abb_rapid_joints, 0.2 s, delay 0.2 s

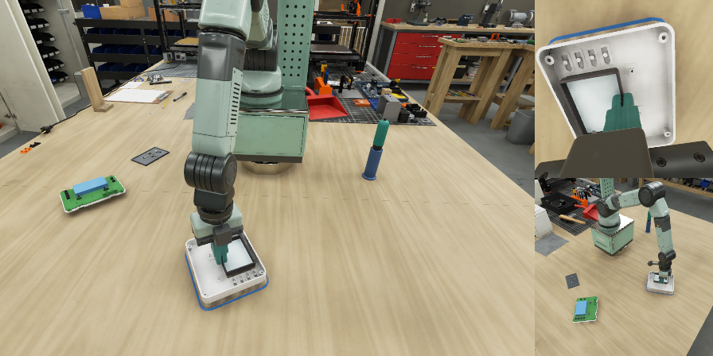R joints 3 57 -5 101 10 22 -42, 485 -84 44, 1 0 -100, 47 -88 1, 2. Camera 887 24 534, -82 -2 -57, -4 100 2
MoveAbsJ [2.7,56.5,-4.7,100.9,9.5,22.0,-42.1], vmax, fine, tool0;
g_MoveTo 1.6;

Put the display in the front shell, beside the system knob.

MoveAbsJ [2.6,57.4,-4.7,100.6,9.5,21.3,-42.0], vmax, fine, tool0;
g_MoveTo 0.0;
